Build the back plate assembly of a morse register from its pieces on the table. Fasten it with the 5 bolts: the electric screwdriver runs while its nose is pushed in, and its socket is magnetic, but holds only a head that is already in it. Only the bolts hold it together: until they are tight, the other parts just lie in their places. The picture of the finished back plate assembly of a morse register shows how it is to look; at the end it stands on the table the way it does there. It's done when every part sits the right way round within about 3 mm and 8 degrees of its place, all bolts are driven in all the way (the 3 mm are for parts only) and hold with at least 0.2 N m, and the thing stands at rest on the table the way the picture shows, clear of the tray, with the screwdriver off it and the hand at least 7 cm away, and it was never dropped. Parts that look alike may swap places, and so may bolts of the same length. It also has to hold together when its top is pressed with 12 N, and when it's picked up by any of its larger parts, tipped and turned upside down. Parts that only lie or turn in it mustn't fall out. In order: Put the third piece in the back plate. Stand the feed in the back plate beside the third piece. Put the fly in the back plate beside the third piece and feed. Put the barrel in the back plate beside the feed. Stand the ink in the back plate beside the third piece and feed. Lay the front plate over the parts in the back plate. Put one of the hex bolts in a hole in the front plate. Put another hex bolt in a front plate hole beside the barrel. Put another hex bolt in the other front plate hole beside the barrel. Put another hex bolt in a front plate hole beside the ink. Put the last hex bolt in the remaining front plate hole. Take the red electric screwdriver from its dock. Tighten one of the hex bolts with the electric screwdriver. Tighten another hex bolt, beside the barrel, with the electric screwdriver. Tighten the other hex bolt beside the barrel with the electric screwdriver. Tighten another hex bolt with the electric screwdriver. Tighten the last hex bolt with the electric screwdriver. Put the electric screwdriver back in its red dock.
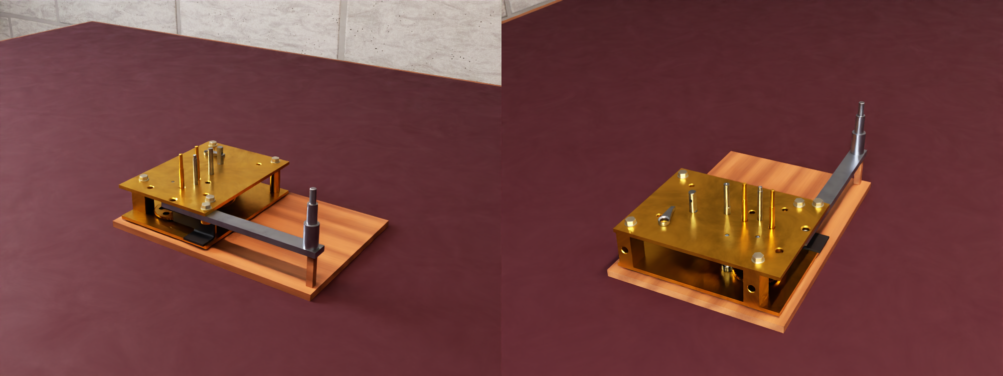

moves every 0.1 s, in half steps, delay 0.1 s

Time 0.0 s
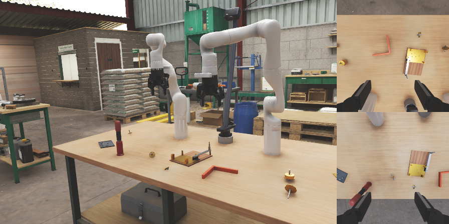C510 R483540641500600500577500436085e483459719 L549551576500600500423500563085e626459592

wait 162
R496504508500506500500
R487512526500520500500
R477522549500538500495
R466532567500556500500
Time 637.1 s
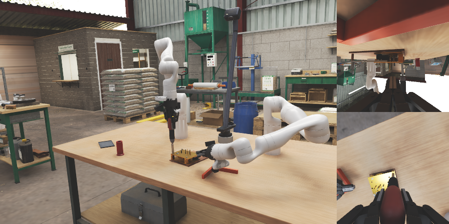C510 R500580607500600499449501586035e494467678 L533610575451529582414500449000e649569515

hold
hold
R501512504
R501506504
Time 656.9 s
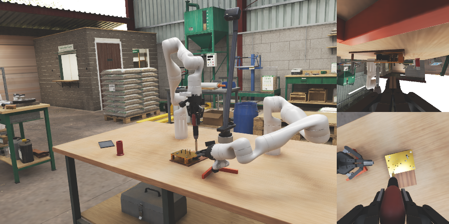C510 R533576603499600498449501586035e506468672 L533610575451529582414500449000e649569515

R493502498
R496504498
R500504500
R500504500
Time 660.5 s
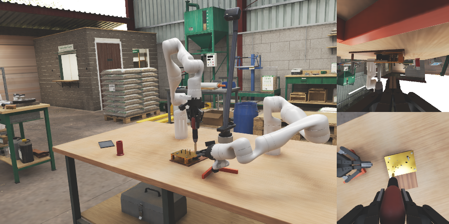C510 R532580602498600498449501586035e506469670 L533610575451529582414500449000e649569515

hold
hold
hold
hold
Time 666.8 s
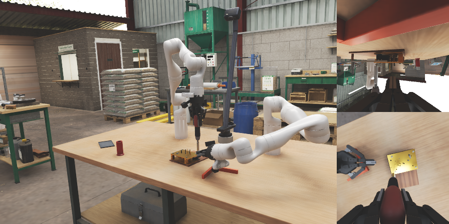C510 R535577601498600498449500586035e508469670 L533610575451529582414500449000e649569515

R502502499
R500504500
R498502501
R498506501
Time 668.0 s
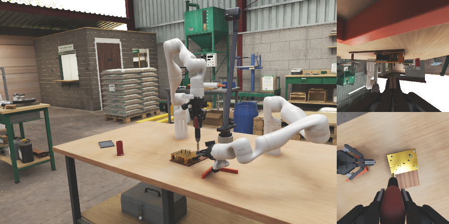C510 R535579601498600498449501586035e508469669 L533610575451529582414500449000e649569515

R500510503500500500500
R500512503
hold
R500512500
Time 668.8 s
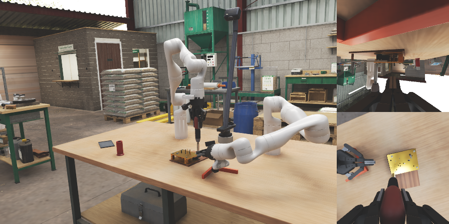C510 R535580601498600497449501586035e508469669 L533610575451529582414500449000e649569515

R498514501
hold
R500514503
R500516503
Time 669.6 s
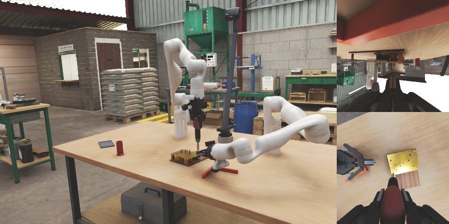C510 R535580601498600498449501586035e508469669 L533610575451529582414500449000e649569515

hold
hold
hold
hold
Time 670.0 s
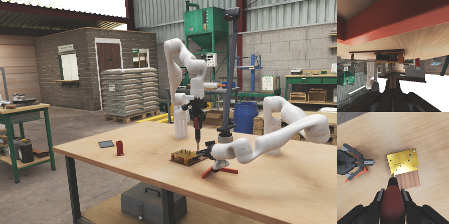C510 R535580601498600498449501586035e508470669 L533610575451529582414500449000e649569515

hold
hold
hold
hold
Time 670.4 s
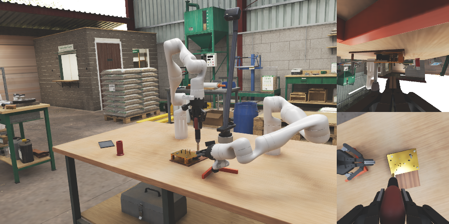C510 R535580601498600498448501585035e508470669 L533610575451529582414500449000e649569515

hold
hold
hold
hold
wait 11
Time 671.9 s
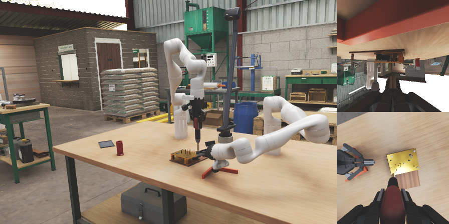C510 R535580601498600497449501586035e508470669 L533610575451529582414500449000e649569515

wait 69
L500498500
R500512503 L500486500
R500504503 L500470503500500500515
R498498501 L502452499498498497500
R498494501 L508444494494498492530
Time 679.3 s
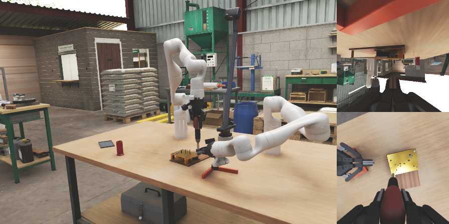C510 R535580601498600497449501586035e508469669 L533604575451530582414500449002e649564515

R500492503 L521442481483492478500e518380504
R500486503 L534448468472488461522
R500460503e495494509 L543458458463484453500
R497430502501498502500 L547476460460482450514
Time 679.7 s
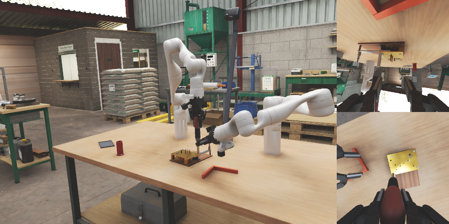C510 R535577601498600498449501586035e508469671 L540593570455555571420511441046e651531518

R479420506500492500500 L549484459458480449500
R456424515500488500500 L546482458457480452500
R425444524500486500500 L546482461456478453500
R409468533500484500500 L546484458454474455500
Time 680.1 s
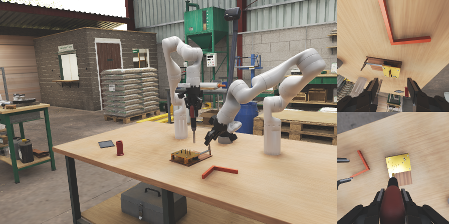C510 R529563603498600497444501583035e506466676 L548590562469582547433516428060e648502531

R397492538502486499500 L547482460452474459500
R395496534500486500500 L549480459451474460500
R400496535500486500500 L541482465457476465500
R405496534500488500500 L531484475466482473500
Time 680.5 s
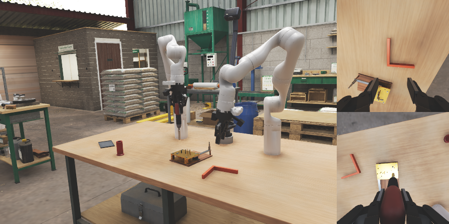C510 R505561612499600497434501575035e498461690 L559586553493599509455505411060e634473560

R403496535500488500500 L520492484479490483500
R400496538501486502500e473494537
R400498538501486502500
R403500535500486500500
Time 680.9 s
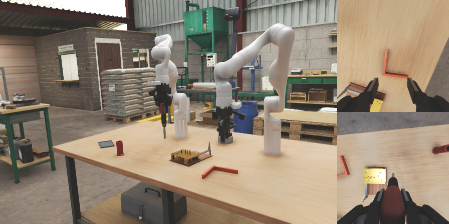C510 R487560619499600497428501569035e494460696 L562585551500600500459500409060e631470565

R404500537500488500500
R403498538500488500500
R403500538500488500500
R398502539500486500500
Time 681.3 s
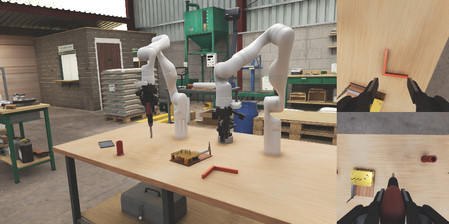C510 R464560627499600497421501561035e488460702 L562585551500600500459500409060e631470565

R398500539500486500500
R397494538500488503500
R400494538501488502500
R400496538500486500500e453516514
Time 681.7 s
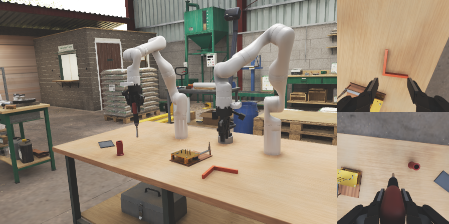C510 R443560635499600497415501553035e481462705 L562585551500600500459500409060e631470565

R398502539500486500500
R397506538500486500500
R414514530500488500500
R438518521500492500500
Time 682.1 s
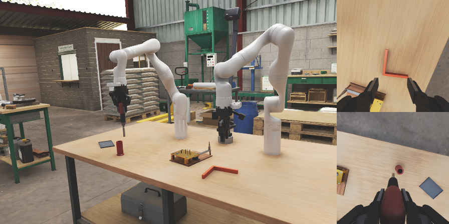C510 R423562643500600497410501544035e469466707 L562585551500600500459500409060e631470565

R469514509498494501500
hold
hold
R502496499501500502500
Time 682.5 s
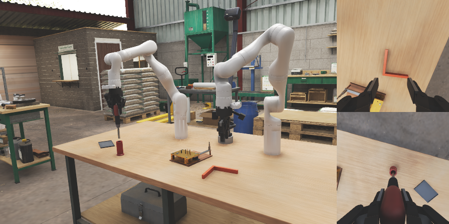C510 R419564644500600496409501541035e467467707 L562585551500600500459500409060e630470565

hold
hold
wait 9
R500504500
R499516498
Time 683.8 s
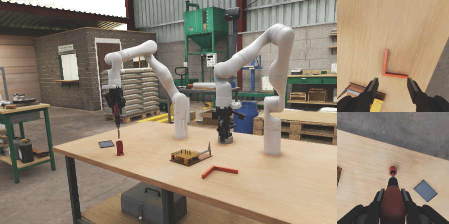C510 R419564644499600497409501541035e467467707 L562585551500600500459500409060e631470565

R500532500
R502548499
R500554497
R500554500
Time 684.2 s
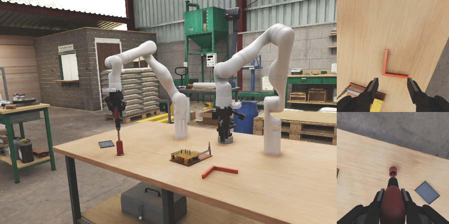C510 R419572644499600497409501541035e465469706 L562585551500600500459500409060e631470565

R498550501
R500548500
R500544500
R500532500
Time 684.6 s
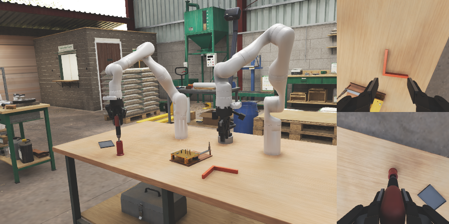C510 R419583644500600497409501541035e461471704 L562585551500600500459500409060e631470565

R499516498
R500506500
hold
hold
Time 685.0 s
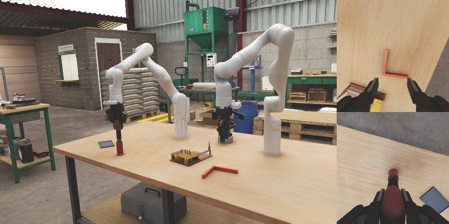C510 R419587644499600497409501541035e461472703 L562585551500600500459500409060e631470565

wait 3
R500498500
R498500501
R498504501
R498506501
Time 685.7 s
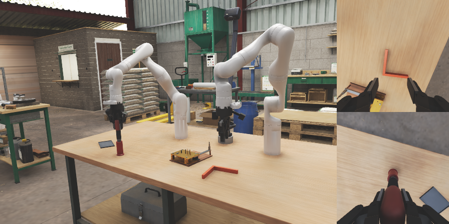C510 R418587644499600497409500541035e460472703 L562585551500600500459500409060e631470565

R500506500
R500506500
R501508502500500500500
R500506500
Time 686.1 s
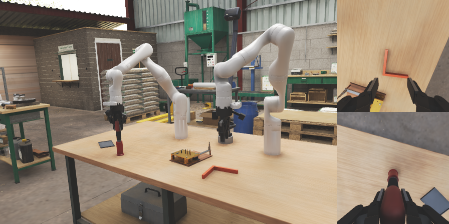C510 R418589644499600496409501541035e460473703 L562585551500600500459500409060e631470565

R498506501
R500498500
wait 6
R500498500500500500523
R500500503
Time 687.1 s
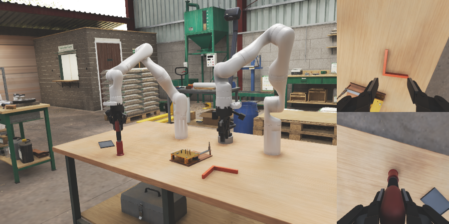C510 R418588644499600497409501541035e460473703 L562585551500600500459500409060e631470565

hold
hold
hold
R502492499
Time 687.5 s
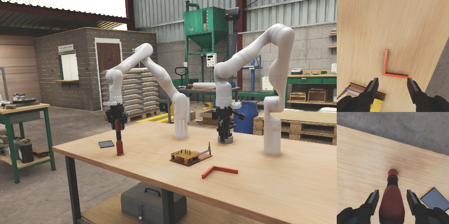C510 R418588644499600496409501541059e460472703 L562585551500600500459500409060e631470565

R500476497
R499454496
R499440498
R500432500
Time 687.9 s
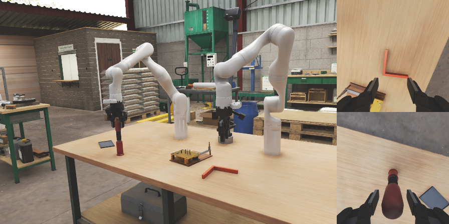C510 R418582644499600497409501541059e463470705 L562585551500600500459500409060e630470565

R500430500
R502440499
R500452497
R500474497
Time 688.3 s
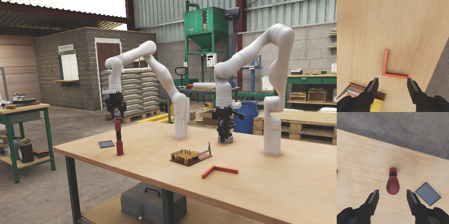C510 R419568644499600496409501541059e467468706 L562585551500600500459500409060e630470565

R500488500
hold
hold
hold
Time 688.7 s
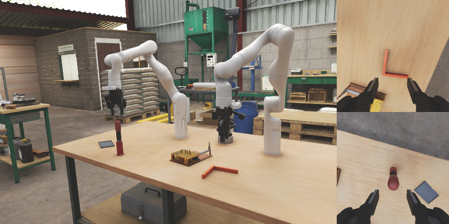C510 R419566644499600497409501541059e467468706 L562585551500600500459500409060e631470565

hold
hold
hold
hold
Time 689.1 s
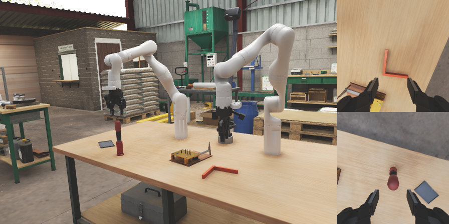C510 R419566644499600497409501541059e467468706 L562585551500600500459500409060e631470565

hold
hold
hold
hold
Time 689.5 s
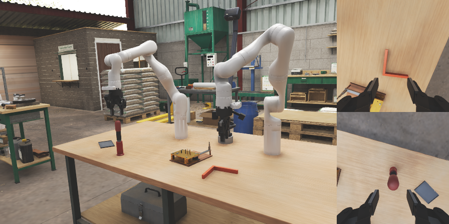C510 R419566644499600497409501541059e467468706 L562585551500600500459500409060e631470565

done
